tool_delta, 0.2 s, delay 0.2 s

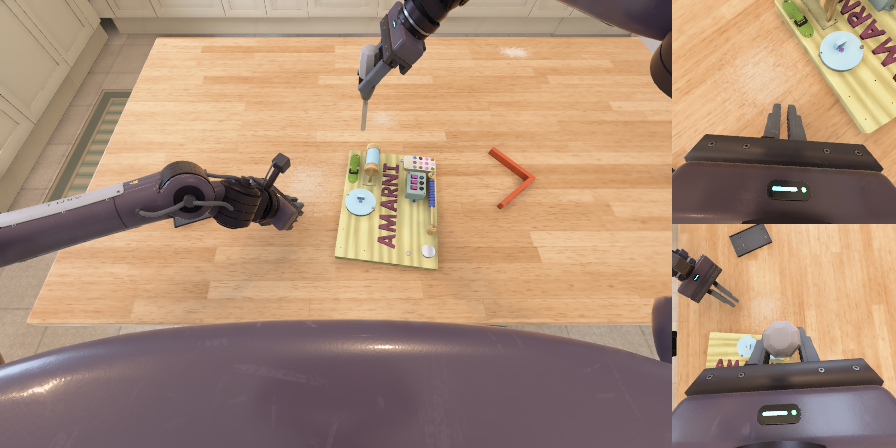R 57 389 524, -57 83 0, 0 -1 100, 34. L -91 584 358, 34 80 49, 73 10 -68, 9. Base. Head 0 62. Camera 640, 0 89 46, 100 0 0

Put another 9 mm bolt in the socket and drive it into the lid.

R539469517500500500466 L461423489496482512501 B500500500 E500499
